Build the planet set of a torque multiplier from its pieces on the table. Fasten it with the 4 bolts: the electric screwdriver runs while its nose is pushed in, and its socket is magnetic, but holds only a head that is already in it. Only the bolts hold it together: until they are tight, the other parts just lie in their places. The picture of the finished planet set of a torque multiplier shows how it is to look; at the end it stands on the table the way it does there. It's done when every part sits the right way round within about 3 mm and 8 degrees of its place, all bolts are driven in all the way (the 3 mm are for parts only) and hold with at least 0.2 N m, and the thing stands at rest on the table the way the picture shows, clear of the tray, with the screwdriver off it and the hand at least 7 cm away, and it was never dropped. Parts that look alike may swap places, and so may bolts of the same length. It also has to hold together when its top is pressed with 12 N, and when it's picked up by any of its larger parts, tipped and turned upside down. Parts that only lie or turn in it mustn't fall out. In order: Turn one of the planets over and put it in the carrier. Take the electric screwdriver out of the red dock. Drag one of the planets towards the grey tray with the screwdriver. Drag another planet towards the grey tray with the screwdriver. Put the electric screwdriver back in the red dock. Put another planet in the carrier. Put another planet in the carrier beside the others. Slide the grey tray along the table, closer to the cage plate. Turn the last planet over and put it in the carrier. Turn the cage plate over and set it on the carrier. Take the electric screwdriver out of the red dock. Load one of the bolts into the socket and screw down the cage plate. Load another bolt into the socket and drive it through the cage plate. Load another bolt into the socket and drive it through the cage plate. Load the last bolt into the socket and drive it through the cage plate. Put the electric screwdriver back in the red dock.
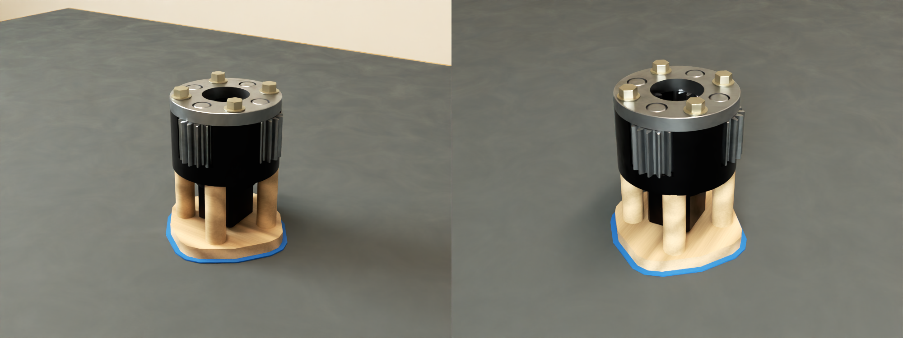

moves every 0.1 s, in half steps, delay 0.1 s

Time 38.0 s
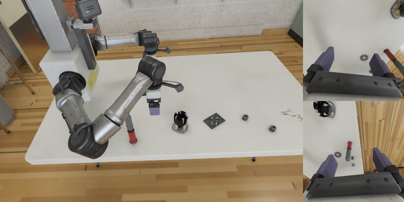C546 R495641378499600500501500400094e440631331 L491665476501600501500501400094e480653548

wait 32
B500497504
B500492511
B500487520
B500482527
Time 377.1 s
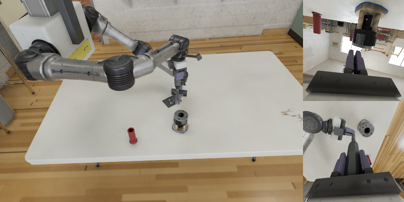C546 R525651436501600501526500404032e467598378 L526702436475535409597500474005e474661522

R500508500
R500508500
R500508500
hold
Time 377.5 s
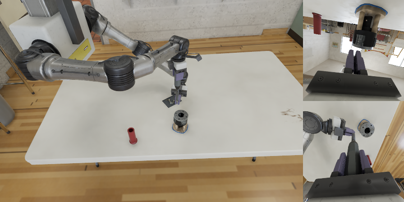C546 R525652436501600501526500404032e467598378 L526702437476535410597500474005e474661522

hold
hold
hold
hold
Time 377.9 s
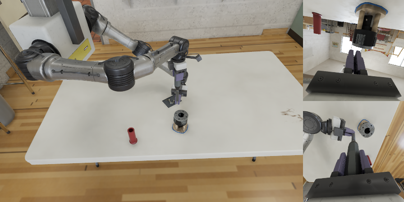C546 R525652436501600500526500404032e467598378 L526702436476535409597500474005e474661522

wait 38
L501498498500500500517
hold
hold
L502498501
hold
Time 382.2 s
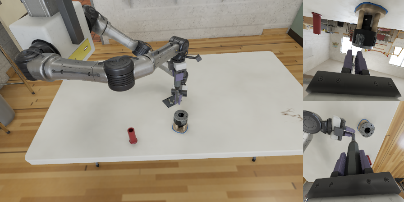C546 R525653436501600501526500404032e467599379 L526701436476535409596500474022e474661522

hold
L500502507499500497500
R501492498 L504498527500502490500
R500490500e500488500 L505498542500508478500
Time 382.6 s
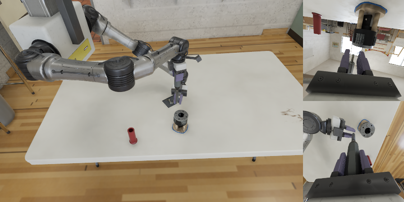C546 R525652436501600501526500404032e467599378 L527701440476536410596494472022e474661524

L504502541502516458500
R500494500 L498506532502524441503
R501492498 L494512527501530435500e499492530
R502488497 L493514524501532435500
